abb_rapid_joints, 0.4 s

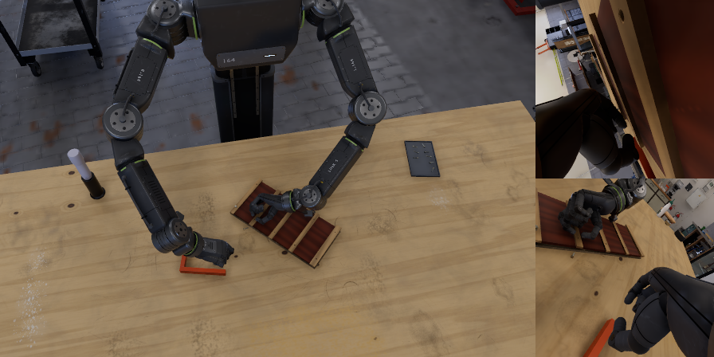R joints 73 32 -103 54 133 -52 -84, 583 -177 77, 0 0 -100, 11 99 0, 12, tips 14 22 90, 14 56 92, 5 36 62, -8 34 55, -18 33 50. L joints 53 22 -97 66 -30 45 -7, 457 -57 29, 41 -79 -46, 90 42 8, 3, tips 15 -28 90, 15 -51 92, 5 -36 62, -8 -34 55, -17 -33 50. Torso joints 770. Base. Camera 1076 -135 1200, -54 11 -84, 18 98 1
T_ROB_R: MoveAbsJ [73.1,32.2,-103.3,53.9,133.0,-51.6,-83.8], vmax, fine, tool0;
T_ROB_R: g_MoveTo 11.7;
T_ROB_R: Set_thumb [13.9,22.1,90.3];
T_ROB_R: Set_index [14.3,56.5,91.6];
T_ROB_R: Set_middle [5.4,36.4,62.3];
T_ROB_R: Set_ring [-8.3,33.6,55.4];
T_ROB_R: Set_little [-17.9,32.9,50.3];
T_ROB_L: MoveAbsJ [53.4,21.9,-96.9,65.7,-29.9,44.6,-7.2], vmax, fine, tool0;
T_ROB_L: g_MoveTo 3.5;
T_ROB_L: Set_thumb [14.9,-27.7,90.0];
T_ROB_L: Set_index [15.0,-51.3,91.6];
T_ROB_L: Set_middle [5.4,-36.4,62.0];
T_ROB_L: Set_ring [-8.1,-33.9,55.3];
T_ROB_L: Set_little [-17.4,-33.2,49.9];
Set_torso [770.3];
Set_base [0.0,0.0,0.0];

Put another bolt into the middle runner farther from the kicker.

T_ROB_R: Set_thumb [13.8,21.8,90.1];
T_ROB_R: Set_index [14.9,57.3,91.6];
T_ROB_R: Set_middle [5.4,36.4,62.4];
T_ROB_R: Set_little [-17.8,32.9,50.3];
T_ROB_L: MoveAbsJ [54.3,23.0,-97.1,67.9,-30.1,43.9,-6.1], vmax, fine, tool0;
T_ROB_L: g_MoveTo 3.8;
T_ROB_L: Set_thumb [15.0,-28.1,90.0];
T_ROB_L: Set_index [14.9,-51.3,91.6];
T_ROB_L: Set_middle [5.4,-36.4,61.6];
T_ROB_L: Set_ring [-8.0,-33.9,54.8];
T_ROB_L: Set_little [-17.4,-33.2,50.0];
Set_base [0.0,-0.1,0.0];
